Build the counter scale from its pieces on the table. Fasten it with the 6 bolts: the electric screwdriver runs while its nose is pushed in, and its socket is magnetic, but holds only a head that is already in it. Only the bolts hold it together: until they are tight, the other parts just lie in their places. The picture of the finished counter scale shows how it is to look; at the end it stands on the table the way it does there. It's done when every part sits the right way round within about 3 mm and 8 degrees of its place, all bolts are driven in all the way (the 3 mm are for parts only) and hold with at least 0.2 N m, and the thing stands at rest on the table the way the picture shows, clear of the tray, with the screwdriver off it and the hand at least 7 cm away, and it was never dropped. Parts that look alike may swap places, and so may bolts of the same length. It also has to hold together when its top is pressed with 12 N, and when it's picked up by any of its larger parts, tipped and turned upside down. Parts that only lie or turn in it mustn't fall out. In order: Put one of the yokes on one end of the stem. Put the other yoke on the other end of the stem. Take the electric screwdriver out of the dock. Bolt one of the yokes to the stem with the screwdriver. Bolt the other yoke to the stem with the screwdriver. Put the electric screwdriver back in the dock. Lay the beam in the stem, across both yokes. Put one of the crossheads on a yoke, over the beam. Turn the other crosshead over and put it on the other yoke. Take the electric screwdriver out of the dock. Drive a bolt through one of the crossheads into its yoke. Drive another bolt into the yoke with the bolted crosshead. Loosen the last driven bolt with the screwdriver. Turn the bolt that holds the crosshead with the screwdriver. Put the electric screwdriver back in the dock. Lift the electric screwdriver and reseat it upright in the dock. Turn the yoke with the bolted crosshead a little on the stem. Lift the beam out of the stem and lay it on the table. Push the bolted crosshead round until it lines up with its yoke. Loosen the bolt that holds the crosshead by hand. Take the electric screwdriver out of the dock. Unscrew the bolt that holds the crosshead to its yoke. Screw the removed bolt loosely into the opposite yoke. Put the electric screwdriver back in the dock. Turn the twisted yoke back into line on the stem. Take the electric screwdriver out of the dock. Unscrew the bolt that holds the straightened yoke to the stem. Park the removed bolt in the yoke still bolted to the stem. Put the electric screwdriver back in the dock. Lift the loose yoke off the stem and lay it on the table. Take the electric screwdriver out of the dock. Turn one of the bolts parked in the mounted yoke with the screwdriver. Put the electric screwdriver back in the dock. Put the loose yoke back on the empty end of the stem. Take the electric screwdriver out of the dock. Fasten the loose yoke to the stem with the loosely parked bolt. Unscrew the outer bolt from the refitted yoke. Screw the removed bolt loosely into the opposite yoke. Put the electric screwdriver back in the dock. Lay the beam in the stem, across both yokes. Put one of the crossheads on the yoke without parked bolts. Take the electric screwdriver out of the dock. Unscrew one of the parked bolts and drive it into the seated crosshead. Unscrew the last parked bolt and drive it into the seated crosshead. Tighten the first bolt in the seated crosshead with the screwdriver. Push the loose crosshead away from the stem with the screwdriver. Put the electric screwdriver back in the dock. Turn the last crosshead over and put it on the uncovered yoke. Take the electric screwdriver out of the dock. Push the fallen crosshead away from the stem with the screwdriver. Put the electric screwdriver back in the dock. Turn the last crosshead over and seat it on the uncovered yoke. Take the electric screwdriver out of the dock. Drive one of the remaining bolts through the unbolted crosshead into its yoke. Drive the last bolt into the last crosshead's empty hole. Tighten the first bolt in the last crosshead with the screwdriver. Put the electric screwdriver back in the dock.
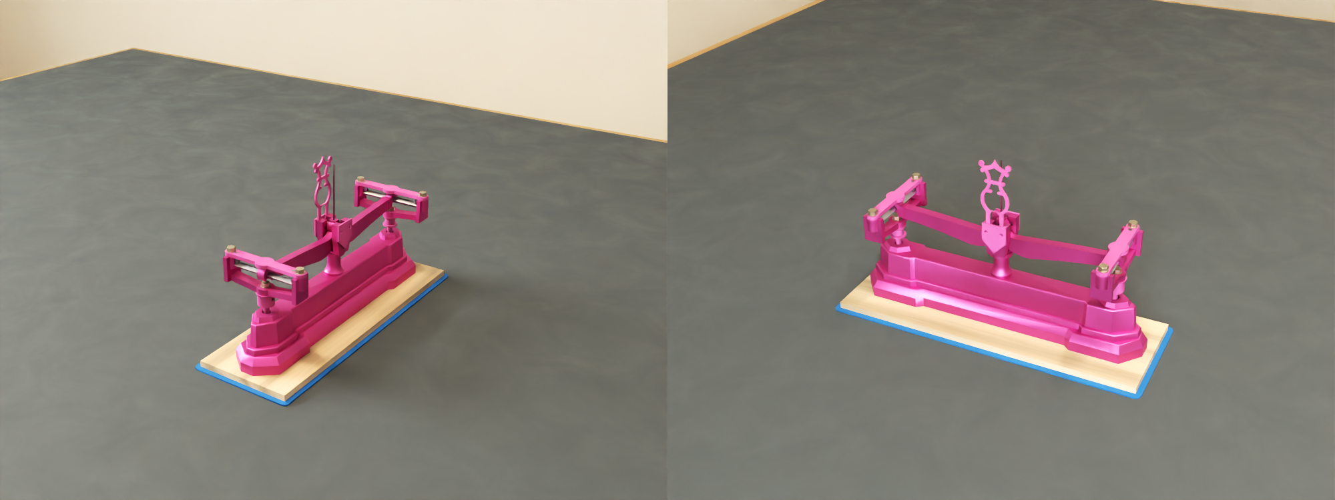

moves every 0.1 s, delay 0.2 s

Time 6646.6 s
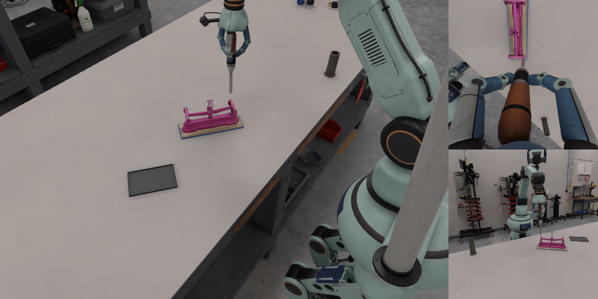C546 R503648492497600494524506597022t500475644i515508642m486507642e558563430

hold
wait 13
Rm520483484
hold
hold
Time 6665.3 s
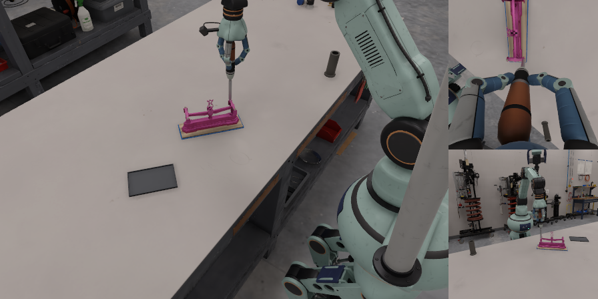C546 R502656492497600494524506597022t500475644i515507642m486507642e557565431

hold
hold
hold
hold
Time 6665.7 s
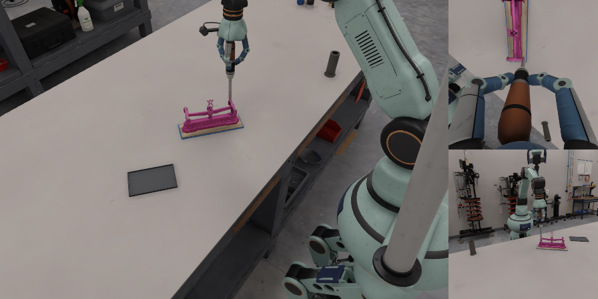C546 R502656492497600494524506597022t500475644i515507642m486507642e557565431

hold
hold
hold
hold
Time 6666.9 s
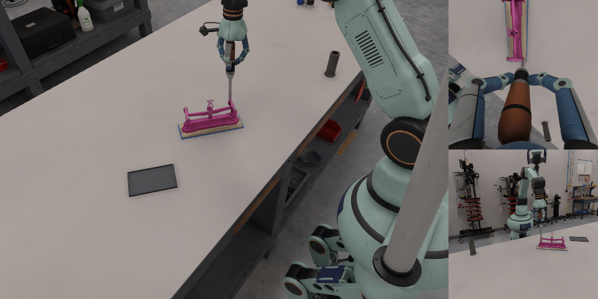C546 R502656492497600494524506597022t500475644i515508642m486507642e557565431

hold
hold
hold
hold
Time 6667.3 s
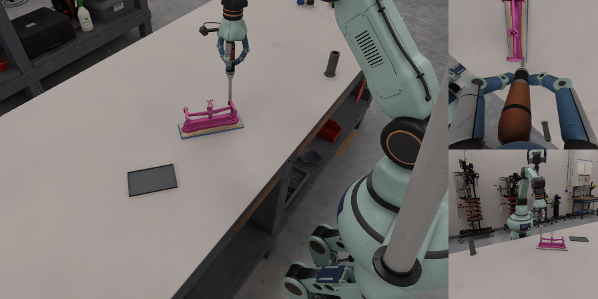C546 R502656492497600494524506597022t500475644i515508642m486507642e557565431

hold
hold
hold
hold
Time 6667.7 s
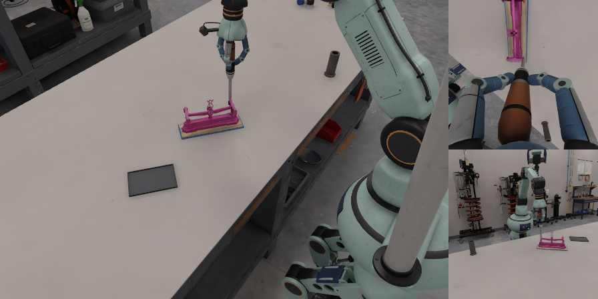C546 R502656492497600494524506597022t500475644i515508642m486507642e557565431

hold
hold
hold
hold
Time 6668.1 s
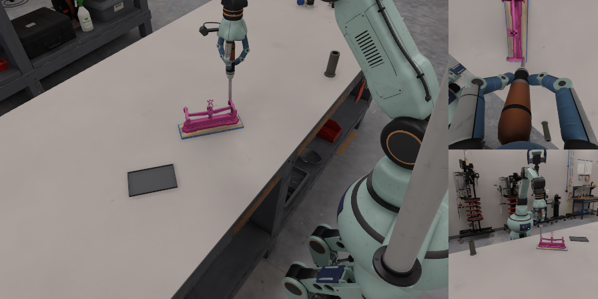C546 R502656492497600494524506597022t500475644i515507642m486507642e557565431

hold
hold
hold
hold
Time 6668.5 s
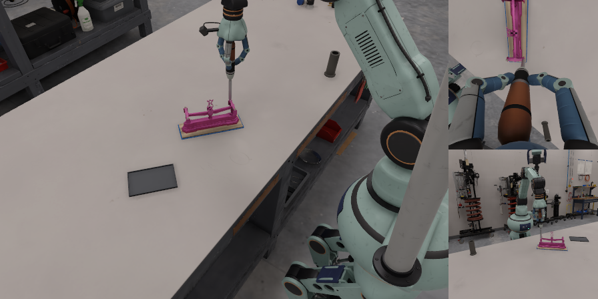C546 R502656492497600494524506597022t500475644i515508642m486507642e557565431

hold
hold
hold
hold
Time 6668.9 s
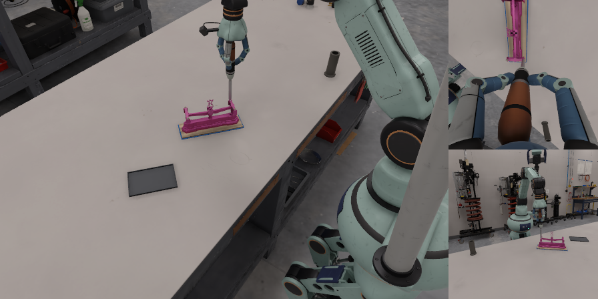C546 R502656492497600494524506597022t500475644i515508642m486507642e557565431

hold
hold
hold
hold
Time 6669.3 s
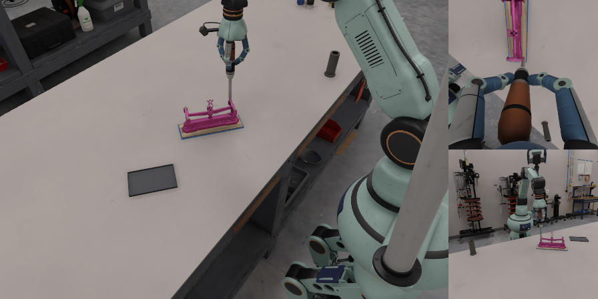C546 R502656492497600494524506597022t500475644i515508642m486507642e557565431

hold
hold
hold
hold
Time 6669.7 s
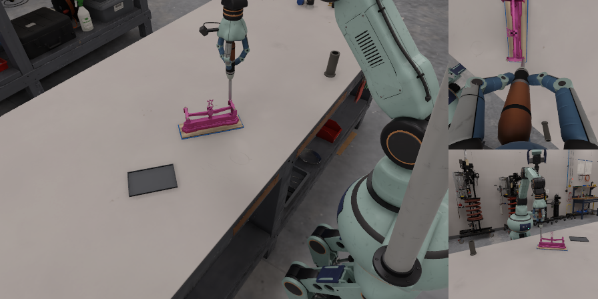C546 R502656492497600494524506597022t500475644i515508642m486507642e557565431

hold
hold
hold
hold
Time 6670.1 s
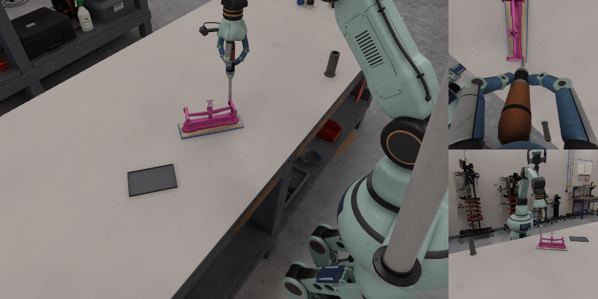C546 R502656492497600494524506597022t500475644i515508642m486507642e557565431

hold
hold
hold
hold
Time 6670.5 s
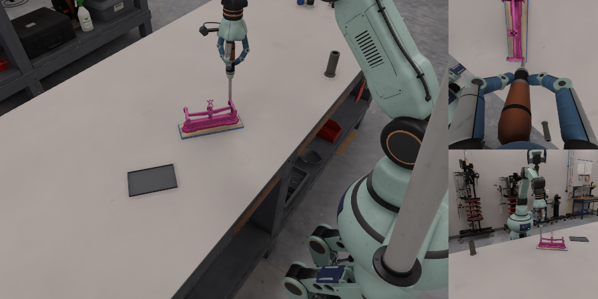C546 R502656492497600494524506597022t500475644i515508642m486507642e557565431

hold
hold
hold
hold
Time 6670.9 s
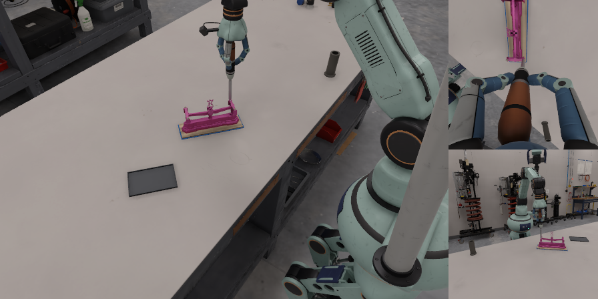C546 R502656492497600494524506597022t500475644i515508642m486507642e557565431

hold
hold
hold
hold
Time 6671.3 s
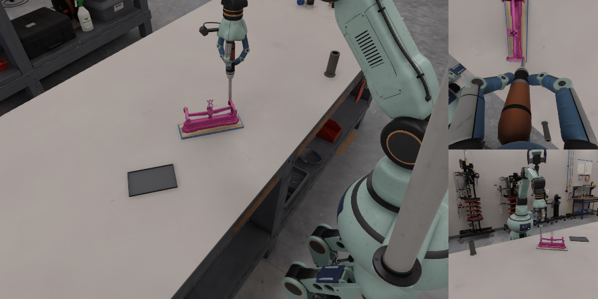C546 R502656492497600494524506597022t500475644i515508642m486507642e557565431

hold
hold
Ri481483485
hold
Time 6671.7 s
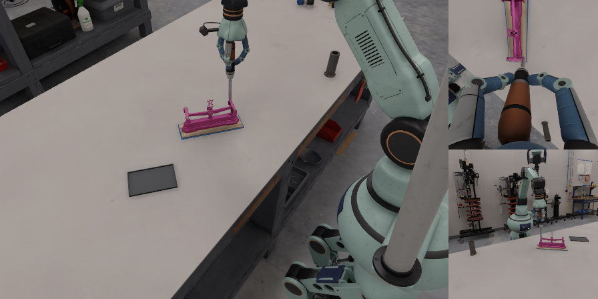C546 R502656492497600494524506597022t500475644i515508642m486507642e557565431

hold
hold
hold
hold
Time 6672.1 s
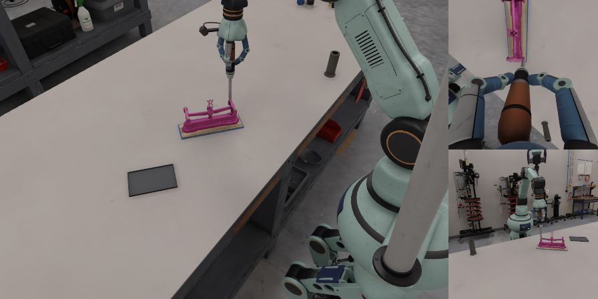C546 R502656492497600494524506597022t500475644i515507642m486507642e557565431

hold
hold
hold
hold
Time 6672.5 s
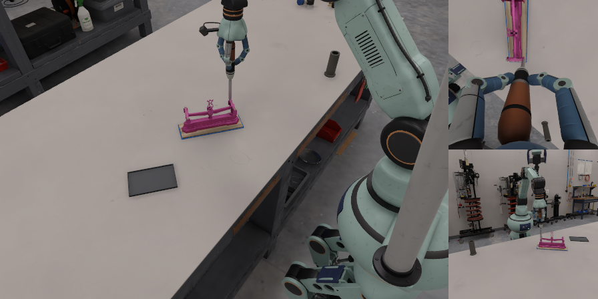C546 R502656492497600494524506597022t500475644i515507642m486507642e557565431

hold
hold
hold
hold
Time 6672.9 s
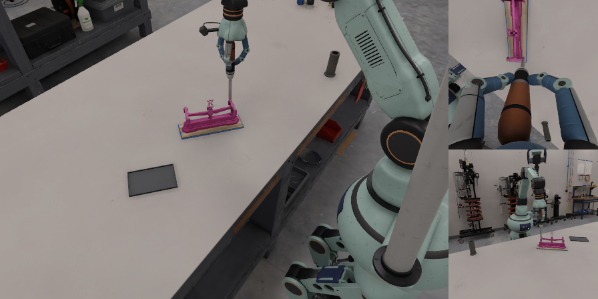C546 R502656492497600494524506597022t500475644i515507642m486507642e557565431

hold
hold
hold
hold
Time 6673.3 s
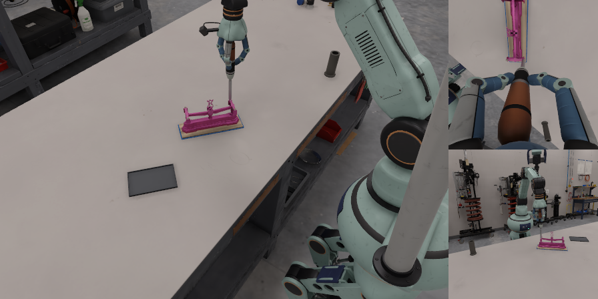C546 R502656492497600494524506597022t500475644i515507642m486507642e557565431

hold
hold
hold
hold
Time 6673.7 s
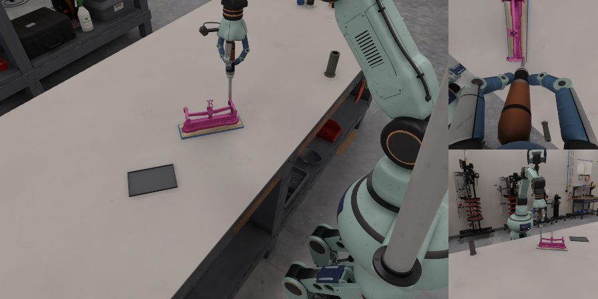C546 R502656492497600494524506597022t500475644i515507642m486507642e557565431

hold
hold
hold
hold
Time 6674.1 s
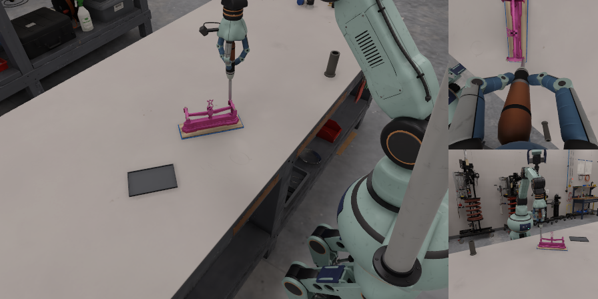C546 R502656492497600494524506597022t500475644i515507642m486507642e557565431

hold
hold
hold
hold
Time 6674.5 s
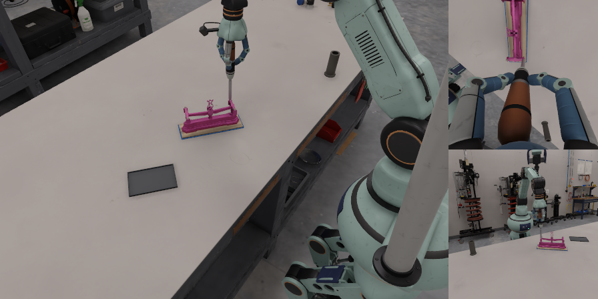C546 R502656492497600494524506597022t500475644i515507642m486507642e557565431

hold
hold
hold
hold
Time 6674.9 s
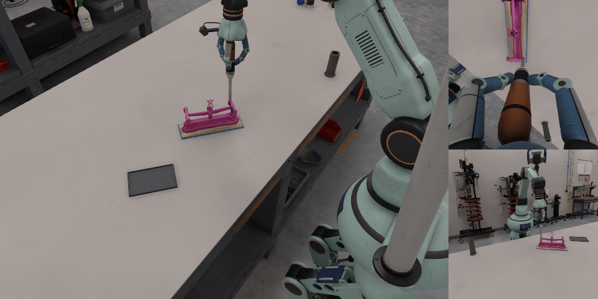C546 R502656492497600494524506597022t500475644i515507642m486507642e557565431

hold
hold
hold
hold
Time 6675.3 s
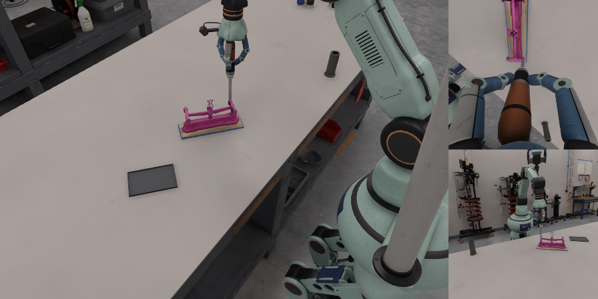C546 R502656492497600494524506597022t500475644i515507642m486507642e557565431

hold
hold
hold
hold
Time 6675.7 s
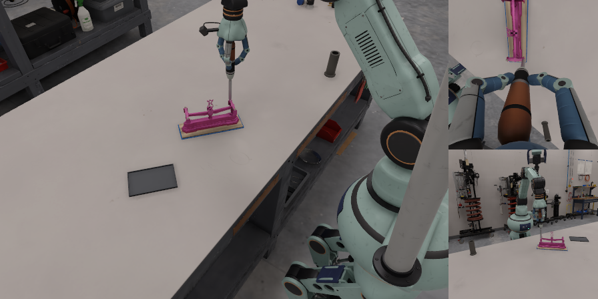C546 R502656492497600494524506597022t500475644i515507642m486507642e557565431

hold
hold
hold
hold
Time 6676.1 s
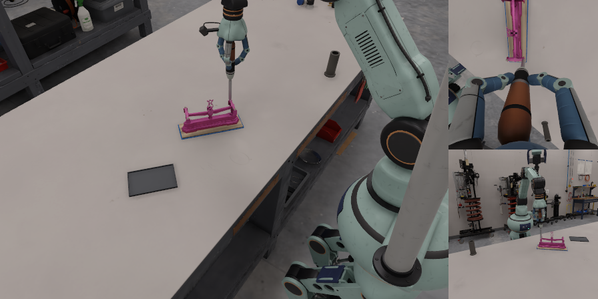C546 R502656492497600494524506597022t500475644i515507642m486507642e557565431

hold
hold
hold
hold
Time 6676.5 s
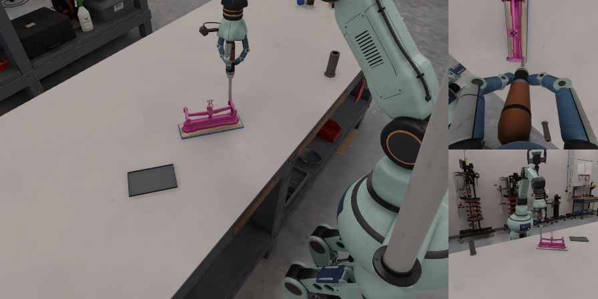C546 R502656492497600494524506597022t500475644i515507642m486507642e557565431

hold
hold
hold
hold
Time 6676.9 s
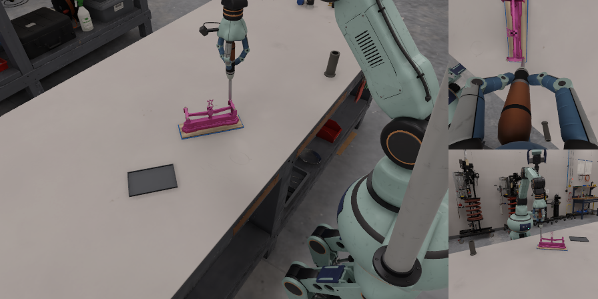C546 R502656492497600494524506597022t500475644i515507642m486507642e557565431

hold
hold
hold
hold
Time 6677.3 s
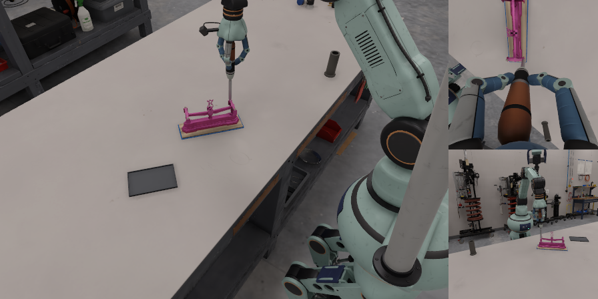C546 R502656492497600494524506597022t500475644i515507642m486507642e557565431

hold
hold
hold
hold
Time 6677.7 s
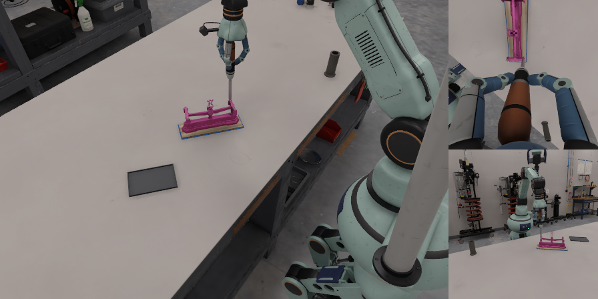C546 R502656492497600494524506597022t500475644i515507642m486507642e557565431

hold
hold
hold
hold
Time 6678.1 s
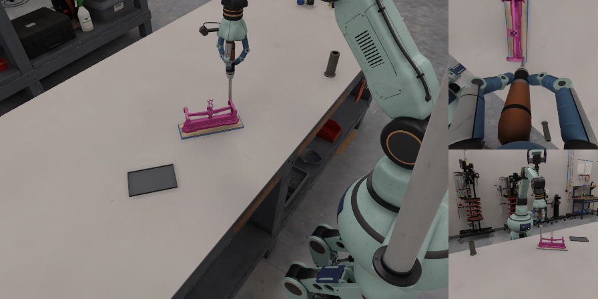C546 R502656492497600494524506597022t500475644i515507642m486507642e557565431

hold
hold
hold
hold
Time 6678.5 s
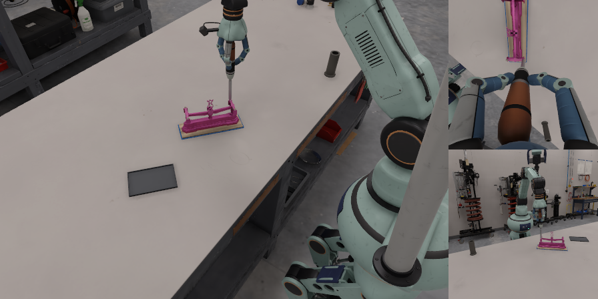C546 R502656492497600494524506597022t500475644i515507642m486507642e557565431

hold
hold
hold
hold
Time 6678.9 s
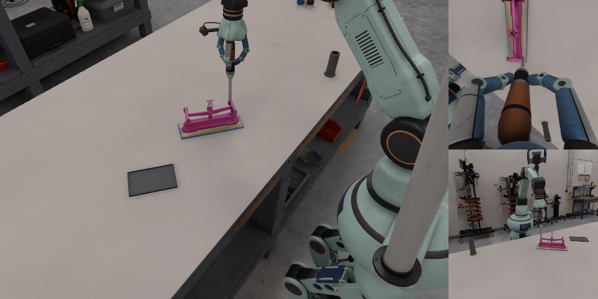C546 R502656492497600494524506597022t500475644i515507642m486507642e557565431

hold
Rm520484484
hold
hold
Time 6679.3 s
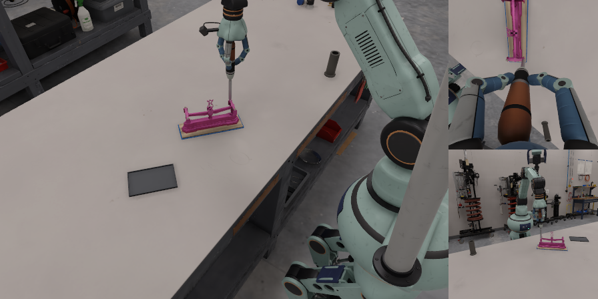C546 R502656492497600494524506597022t500475644i515507642m486507642e557565431

R500501500
R501502500
R501505499
R500507500
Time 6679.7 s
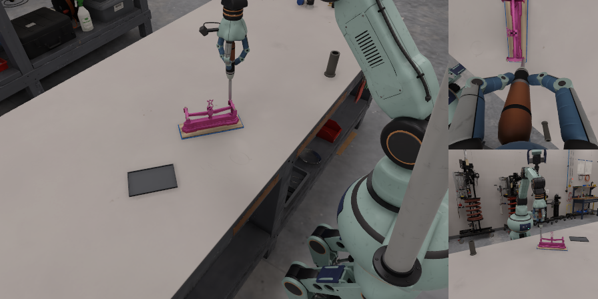C546 R502656492497600495524506597022t500475644i515507642m486507642e557565431

R500506500t500528485m520483484
R500505500t500527485
hold
R500505500
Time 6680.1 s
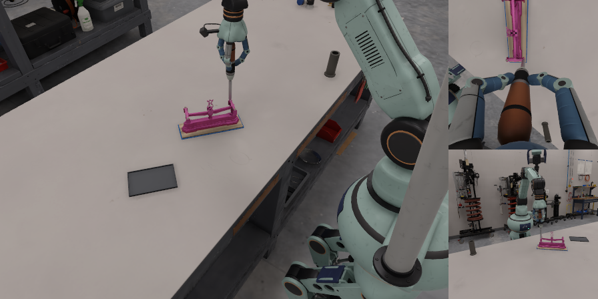C546 R502657492497600495524506597022t500475644i515507642m486507641e557566432

hold
hold
hold
hold
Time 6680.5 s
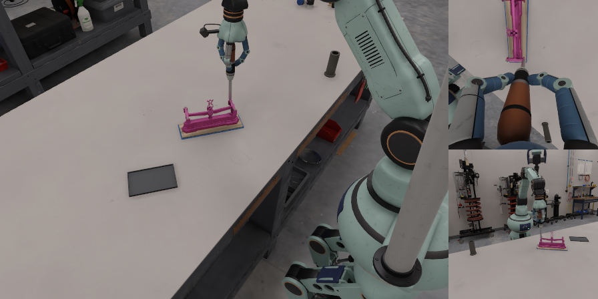C546 R502657492497600494524506597022t500475644i515507642m486507641e557566432

R500505500i480484485
hold
hold
hold
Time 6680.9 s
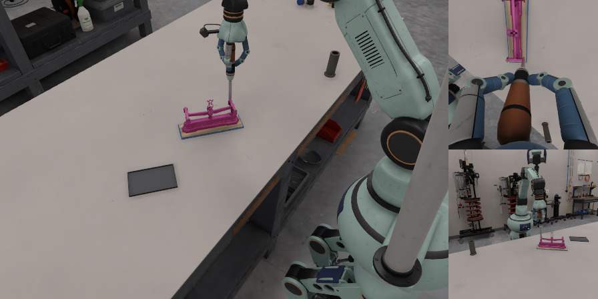C546 R502657492497600494524506597022t500475644i515507642m486507641e557566432

hold
R500505500
hold
R500505500
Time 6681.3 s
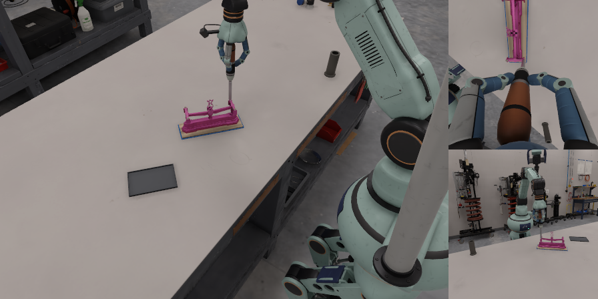C546 R502657492497600494524506597022t500475644i515507642m486507641e556566432

R500505501m519483485
hold
R500505500
hold
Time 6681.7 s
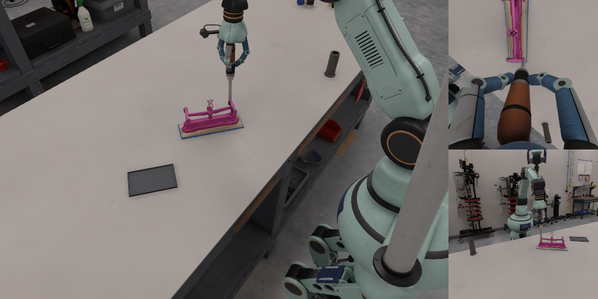C546 R502657492497600495524506597022t500475644i515507642m486507641e556566432

R500505500
hold
R500501500
R500497500
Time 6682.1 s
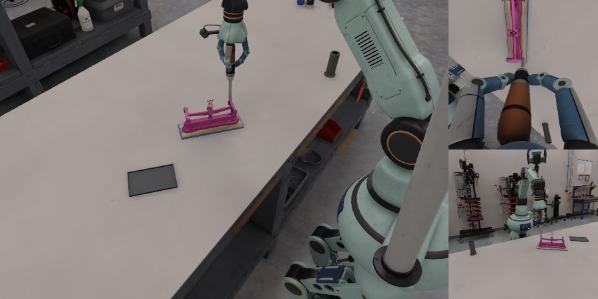C546 R502658492497600494524506597022t500475644i515507642m486507641e556566432

R500498500
Rt500528484
hold
hold
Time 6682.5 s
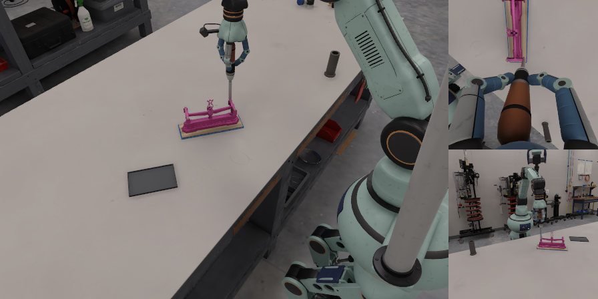C546 R502657492497600494524506597022t500475644i515507642m486507642e557566431

hold
hold
hold
hold
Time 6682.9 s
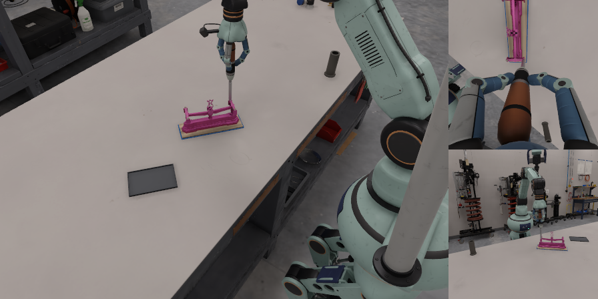C546 R502657492497600494524506597022t500475644i515507642m486507642e557566431

hold
hold
hold
hold
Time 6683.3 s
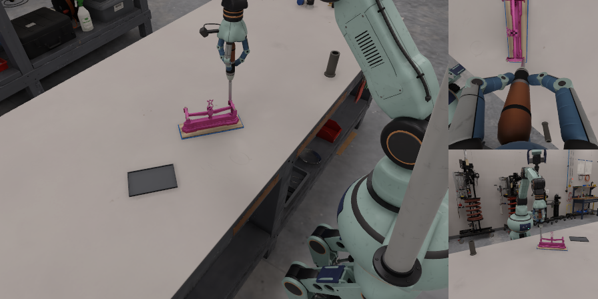C546 R502657492497600494524506597022t500475644i515507642m486507642e557566431

hold
hold
hold
hold
